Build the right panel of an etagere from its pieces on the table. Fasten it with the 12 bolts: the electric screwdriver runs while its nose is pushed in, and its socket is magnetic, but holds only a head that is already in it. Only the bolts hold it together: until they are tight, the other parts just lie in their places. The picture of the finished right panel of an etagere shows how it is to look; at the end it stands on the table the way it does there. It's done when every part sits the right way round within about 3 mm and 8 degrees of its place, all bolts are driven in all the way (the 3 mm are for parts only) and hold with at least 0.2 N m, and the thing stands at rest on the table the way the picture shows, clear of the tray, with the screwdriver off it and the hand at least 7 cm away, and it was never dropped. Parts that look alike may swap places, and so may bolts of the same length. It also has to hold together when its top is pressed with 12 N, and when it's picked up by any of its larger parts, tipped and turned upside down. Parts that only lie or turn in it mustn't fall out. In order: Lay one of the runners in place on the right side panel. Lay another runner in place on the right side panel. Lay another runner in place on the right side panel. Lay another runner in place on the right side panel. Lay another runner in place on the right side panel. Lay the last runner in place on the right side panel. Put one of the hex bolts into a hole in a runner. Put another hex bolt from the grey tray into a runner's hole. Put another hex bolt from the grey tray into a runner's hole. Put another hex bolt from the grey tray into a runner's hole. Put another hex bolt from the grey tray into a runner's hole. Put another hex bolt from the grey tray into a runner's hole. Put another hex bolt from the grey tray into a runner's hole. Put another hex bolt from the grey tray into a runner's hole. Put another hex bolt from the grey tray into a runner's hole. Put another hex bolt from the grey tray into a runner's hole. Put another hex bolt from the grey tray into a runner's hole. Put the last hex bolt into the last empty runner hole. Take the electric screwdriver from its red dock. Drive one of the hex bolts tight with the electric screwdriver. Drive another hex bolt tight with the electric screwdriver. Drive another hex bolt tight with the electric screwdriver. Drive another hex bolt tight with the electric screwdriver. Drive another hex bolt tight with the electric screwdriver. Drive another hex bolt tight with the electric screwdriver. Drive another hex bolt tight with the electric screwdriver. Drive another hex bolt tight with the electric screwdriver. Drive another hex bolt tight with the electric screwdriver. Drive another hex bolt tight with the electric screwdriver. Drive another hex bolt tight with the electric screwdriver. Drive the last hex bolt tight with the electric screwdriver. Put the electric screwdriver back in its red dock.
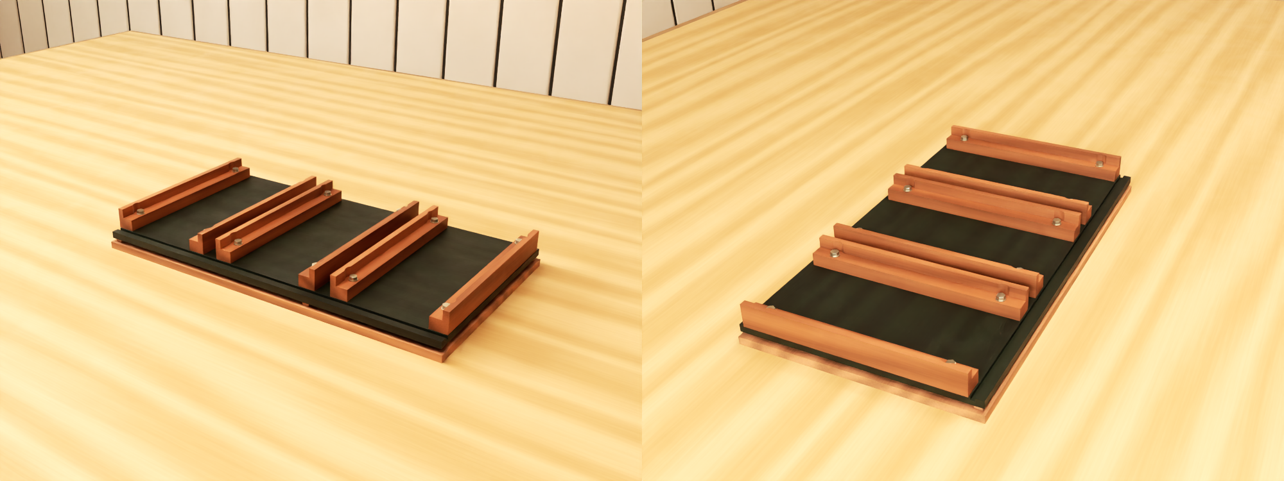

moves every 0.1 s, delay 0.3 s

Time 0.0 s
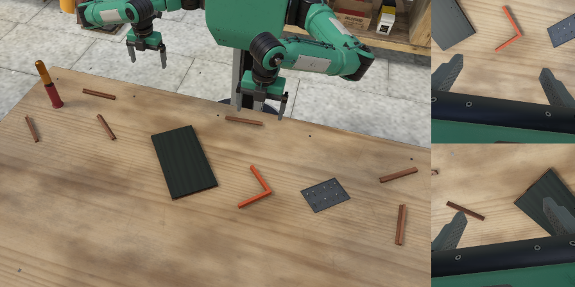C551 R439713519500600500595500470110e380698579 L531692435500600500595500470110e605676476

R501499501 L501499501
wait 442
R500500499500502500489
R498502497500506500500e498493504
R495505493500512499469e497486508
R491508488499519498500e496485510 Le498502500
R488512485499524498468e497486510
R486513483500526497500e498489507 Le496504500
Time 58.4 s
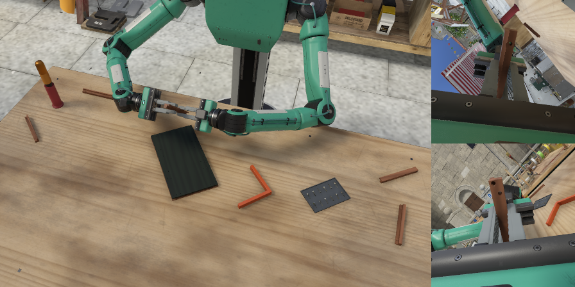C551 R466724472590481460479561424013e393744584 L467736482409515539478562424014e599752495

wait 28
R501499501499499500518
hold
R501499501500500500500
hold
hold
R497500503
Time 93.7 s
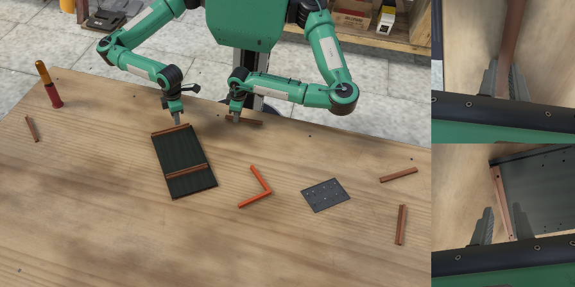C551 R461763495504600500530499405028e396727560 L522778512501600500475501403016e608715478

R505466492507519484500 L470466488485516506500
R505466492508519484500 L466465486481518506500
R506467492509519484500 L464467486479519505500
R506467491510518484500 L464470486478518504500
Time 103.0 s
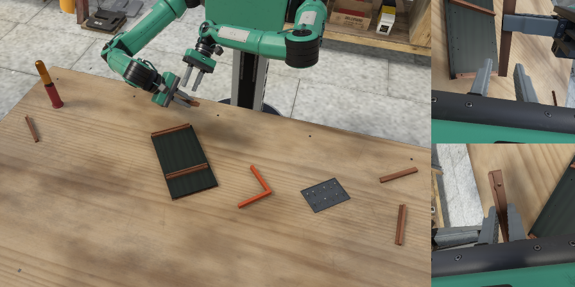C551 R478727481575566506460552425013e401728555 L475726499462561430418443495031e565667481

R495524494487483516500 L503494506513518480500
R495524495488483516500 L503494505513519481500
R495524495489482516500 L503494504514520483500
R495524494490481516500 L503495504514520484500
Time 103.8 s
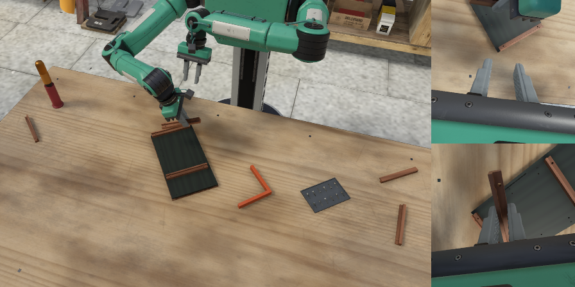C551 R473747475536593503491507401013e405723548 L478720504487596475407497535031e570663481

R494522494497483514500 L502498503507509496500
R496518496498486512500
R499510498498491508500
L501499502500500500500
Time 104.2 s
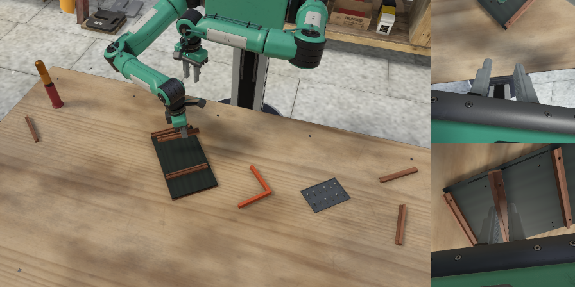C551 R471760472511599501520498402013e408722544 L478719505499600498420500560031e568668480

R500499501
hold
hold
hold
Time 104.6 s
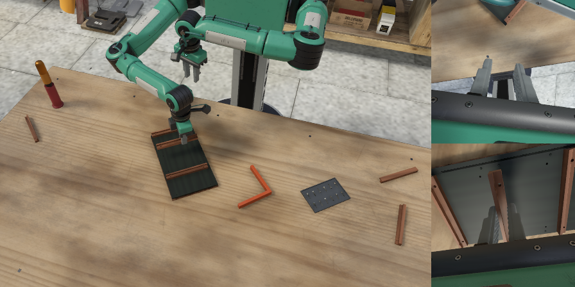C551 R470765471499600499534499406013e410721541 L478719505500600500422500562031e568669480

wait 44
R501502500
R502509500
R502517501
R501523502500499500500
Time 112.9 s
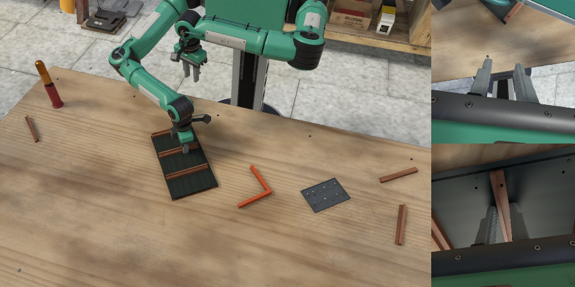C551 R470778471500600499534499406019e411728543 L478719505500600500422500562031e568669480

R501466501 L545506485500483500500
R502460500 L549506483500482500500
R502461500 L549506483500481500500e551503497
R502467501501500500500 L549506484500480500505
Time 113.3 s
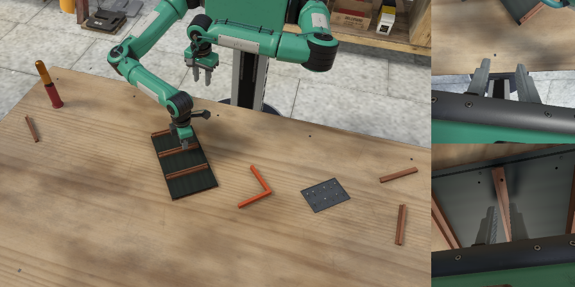C551 R470771471500600499534499406018e410725543 L490720501500600500412500548036e578669478

R501478502e500485494 L550506484500480499500
R501490501 L550507484500481499500e551506507
L548507485500482500500
L548508485500481500500
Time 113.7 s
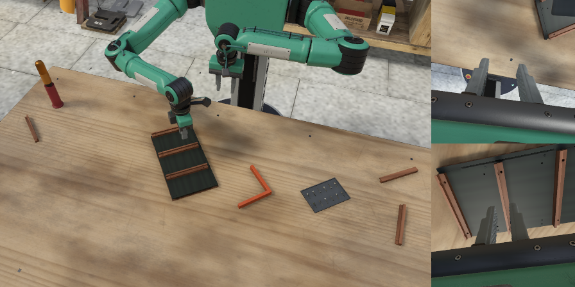C551 R470756471500600500534499406018e410718540 L511723493500600500402500521041e600670477

L547508485500481499500e546507513
L546509485500481499500
L546509484500481500503
L546510484500481500500
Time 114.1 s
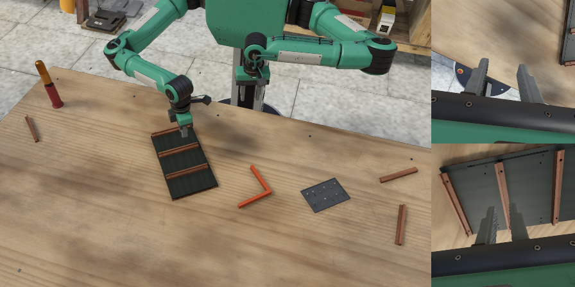C551 R470755471500600500534500406018e409716540 L530727487499600500400499496041e623674481

L547510483500481499495e540508522
L547511484500482499500
L548511484500482499500
L547511484500481500500
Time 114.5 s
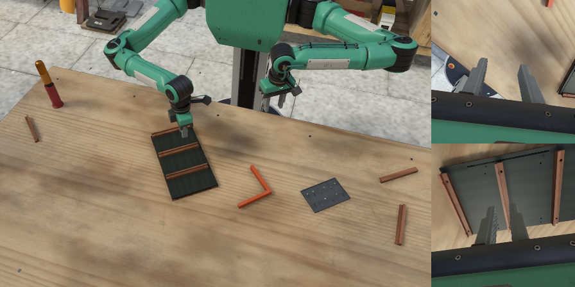C551 R470755471500600500534500406018e409715540 L550731479499600500406499467044e643678489

L546510484500481500500
L546510484499481499500e526506525
L546509484499481499500
R499499502 L547509485500481499500
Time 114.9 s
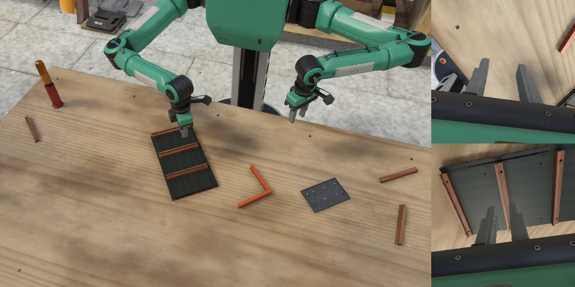C551 R471755471500600500534500406018e409715540 L574737471499600501421500439039e660682500

L548510485500481500500
L547510484499481500500
L546511484500481499500
L545513484500482499500
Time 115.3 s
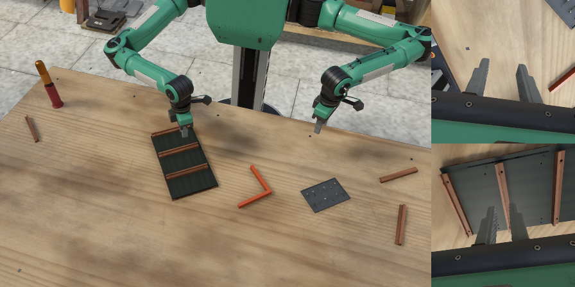C551 R471755471500600500534500406018e409715540 L594741464500600501441501419039e671685512

L545514485500482500500
L546514486499481500500
L546514487499481499500
L544514487500482499500
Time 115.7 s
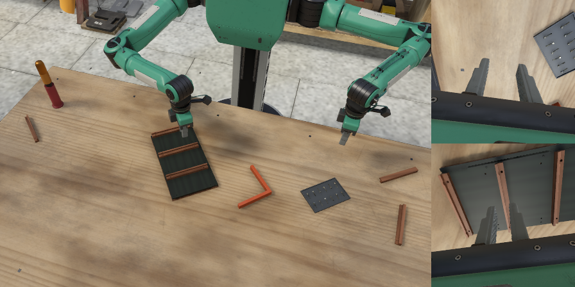C551 R471755471500600500534500406018e409715540 L614747456500600501466501406039e678688522

L544515485500482500500
L545514483499481500500
L546514483499481499500
L545513484500482499500
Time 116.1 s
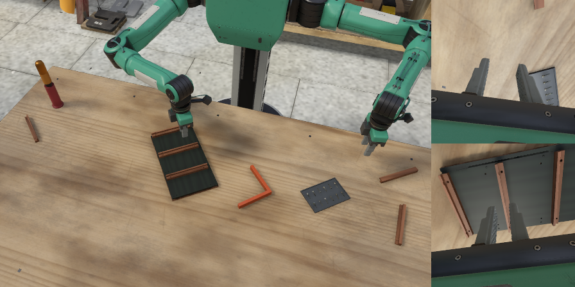C551 R471755471500600500534500406018e409715540 L634754450499600501493501400039e682690528

L539512486500484499500
L532509489499486500500
L521505493499491500500
L508501498
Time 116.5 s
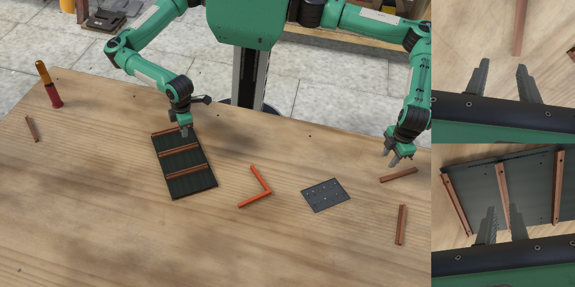C551 R471755471500600500534500406018e409715540 L654761442500600501521501402039e683691530

hold
L499498501
hold
hold
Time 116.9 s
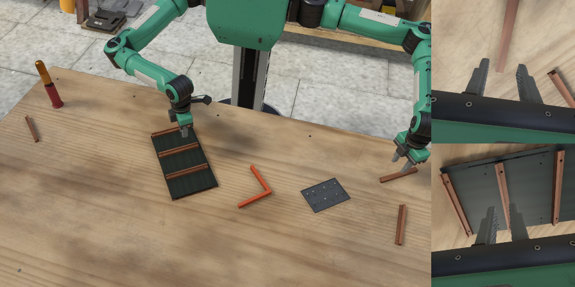C551 R471755471500600500534500406018e409715540 L661763439499600500531501405039e682692529

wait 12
L499501501500500500503
L500507501
L500515501500500500493
L500524501
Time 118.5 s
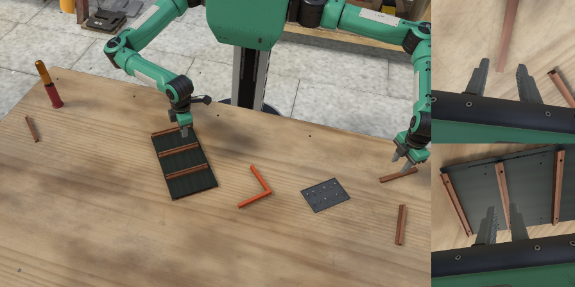C551 R471755471500600500534500406018e409715540 L661763439500600500531500405039e682692529

L500529501500500499488
L501526501
L501520501
L499512502
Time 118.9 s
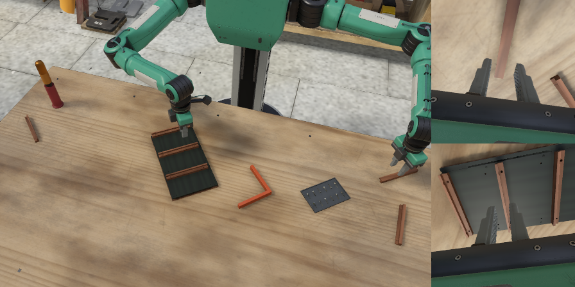C551 R471755471500600500534500406018e409715540 L661768439499600500531501405033e682693527

L499507502
hold
hold
L499499501500500500470
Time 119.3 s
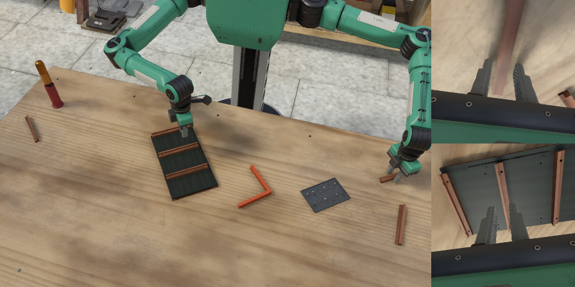C551 R471755471500600500534500406018e409715540 L662780439500600501531501405030e680695525

hold
hold
hold
hold
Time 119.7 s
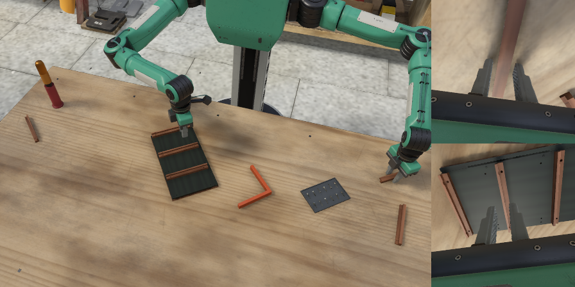C551 R471755471500600500534500406018e409715540 L662781439500600501531501405020e680695525

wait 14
R500499501500500500503 L500498501
R504497501499498499500 L500494501
R511493500498494496506 L500488501
R523486500496489492500 L497480501499499501500
R534481500493484489506 L494473501
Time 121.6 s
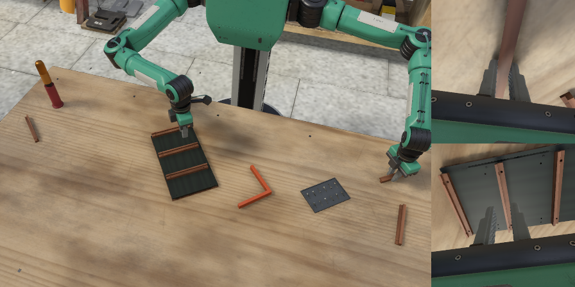C551 R471755471500600500535500406021e409715540 L662781439500600501531501405016e680695525

R542478499491481488500 L484470502500497503500
R547477499490480487500 L473471502500493505500
R548477498488479486500 L462474502500491507500
R546480498487479486500 L456477504500490509500
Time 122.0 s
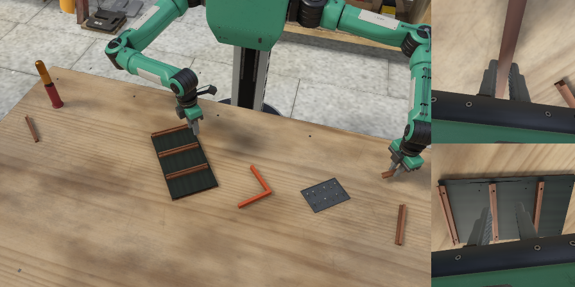C551 R482748470513599493551487415033e411715539 L660772439499600500533500405016e682694527

R547481497485479487500 L452478505501489509500
R548482497484480488500 L452478505501489509500
R548484497482481488500 L451479506501489510500e496496493
R548487498481482488500e519518495 L451480506502488510500
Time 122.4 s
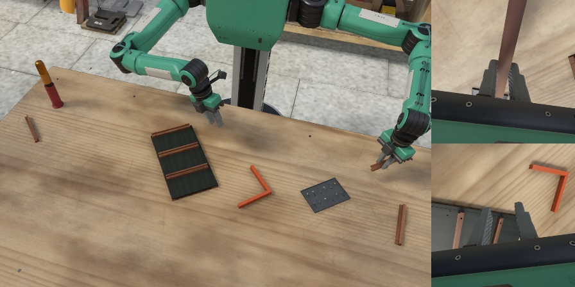C551 R503739469536592484570462439033e415717536 L644761440488599499545505411016e682692528

R547490499481483489500 L451483506502488510500e495498490
R547493498480483490500 L449484505502489510500
R541493497481486491500 L449484505503489510500
R533496498484490493500 L450486505503489510500
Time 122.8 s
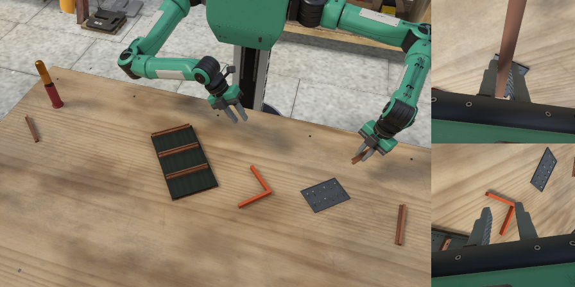C551 R525733467557578474574438474033e422722533 L622753442475597498559514421016e681691526

R521497500489494496500 L449485505503489510500
R508498501495497498500 L449485506504489510500e490499485
Re502504499 L449486507504490511500
L448487507505490511500e489499484
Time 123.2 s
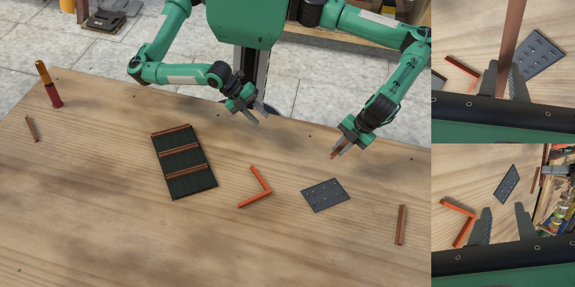C551 R542731465570563468568427505033e430729532 L601747444461592496569526432016e678691521

Re502503498 L448489507506489510500
L449489506505489510500e486498482
Re501503499 L449492506505490511500
L450489504505491511500e483499480
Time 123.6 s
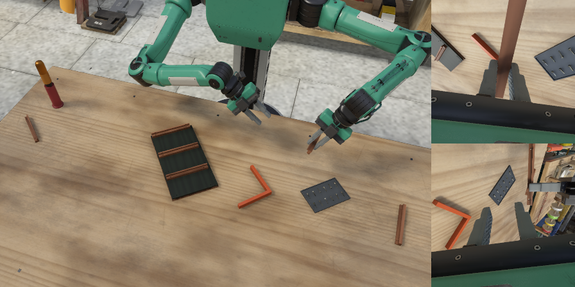C551 R542731466571562468567427508033e431730532 L581742446450586496573540445016e674692515

L455493504506492509500
L462491503505493508500
L478496503503496505500
L491497502
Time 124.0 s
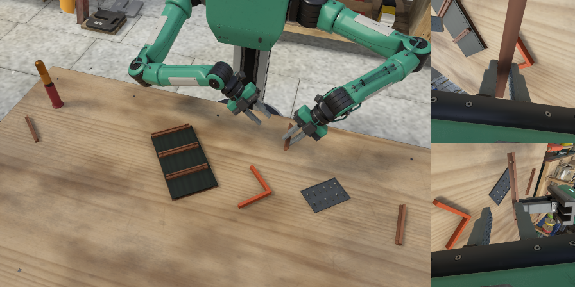C551 R542731465571562468567427508033e431730532 L557738448437577494573557462016e668693507

hold
hold
hold
hold
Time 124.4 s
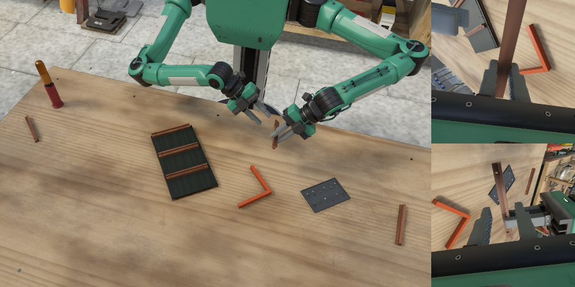C551 R542731465571562468567427508033e431730532 L549737449433574494571562468016e664693503

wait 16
R500500501
R505504499
R511510497501500500497
R517516494501500500507
R521520493501500499500
R518517495
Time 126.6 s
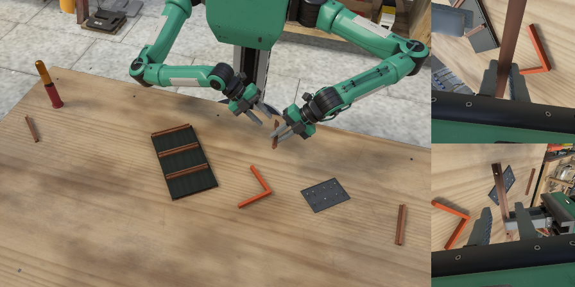C551 R544732465571562468567426507031e432730532 L549737449433574494571562468016e663693503

R512511497
R504504499
R501501501
hold
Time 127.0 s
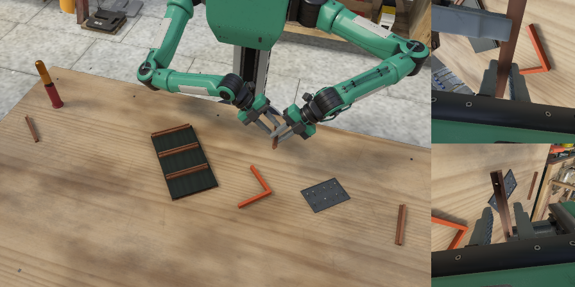C551 R551740462572562469567426506030e439733530 L549737449433574494571562468016e663693503

R500499501500500500470
hold
hold
hold
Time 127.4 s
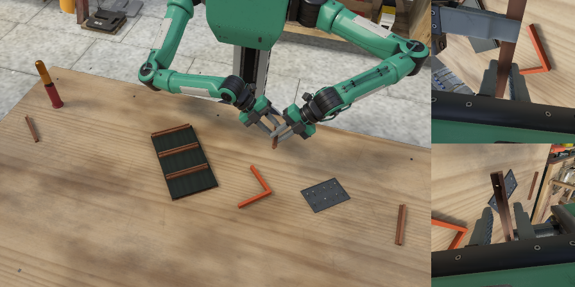C551 R553741461572562469567426506028e440734530 L549737449433574494571562468016e663693503

hold
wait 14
L500499501500499500515
hold
hold
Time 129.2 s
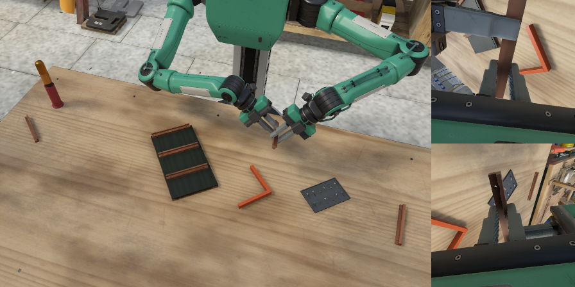C551 R553741461572562469567426507013e440734529 L549737449433574494571562468016e663693503

hold
L501496502
L505492502
L511487503
L517481503500500498500
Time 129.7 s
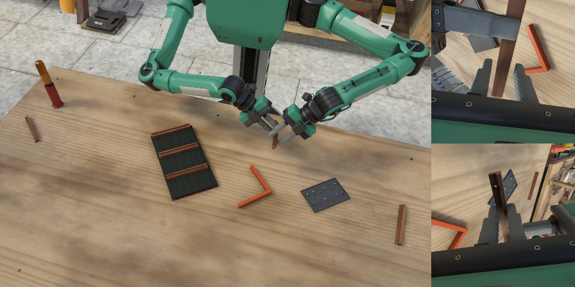C551 R553741461572562469567426506013e440734529 L549737449433574494572562469031e663693503

R495499501502501501500 L518480502500501493500
R488500500505503502500 L514486500501501487500
R475501498510507504500 L509494497502500480500e483484483
R462503495515511507500e488489498 L505501495503500474500
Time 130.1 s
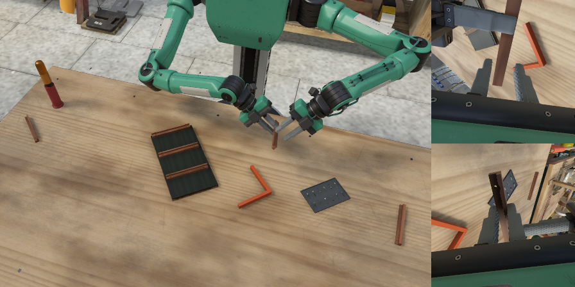C551 R553741461572562469567426506013e440734529 L555731449435575494573561469031e666691506

R452504494518514509500 L503505494503500471500e465480470
R448507493520517510500 L504506494502500470500
R447508494519518511500 L504503495502500473500
R449513496518519512500 L504505497502500477500
